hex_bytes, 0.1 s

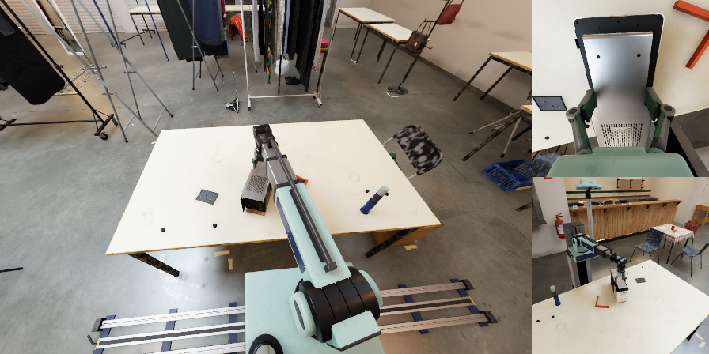R -17 718 642, 0 100 -1, 97 0 -25, 75. Base. Camera 1658, 0 78 63, 100 0 0

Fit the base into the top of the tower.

80080080080080080050A800800800
